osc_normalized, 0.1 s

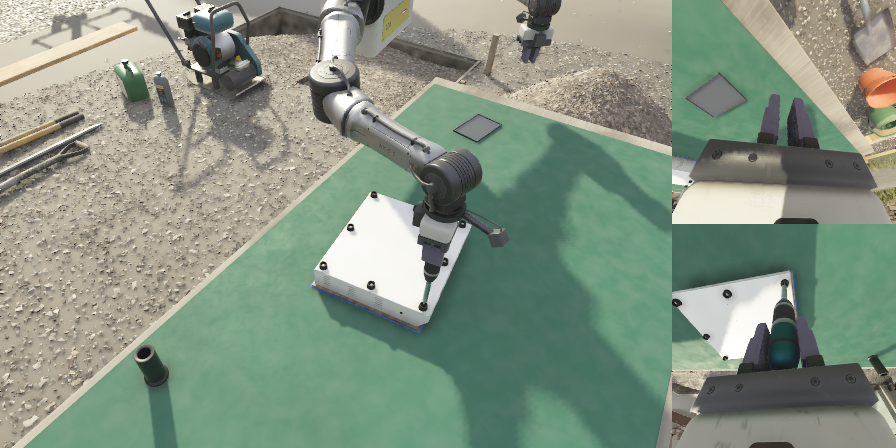R 477 -734 242, 1 0 -100, 2 -100 0, 31. L 459 300 179, 0 0 -100, 87 50 0, 14. Base. Camera 582 -1326 878, -33 63 -70, 89 46 -1

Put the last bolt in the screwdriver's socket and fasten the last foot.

[0.003, -0.005, -0.013, 0.000, 0.000, 0.000, 1.00, 0.000, 0.000, 0.000, 0.000, 0.000, 0.000, 0.71, 0.000, 0.000, 0.000]
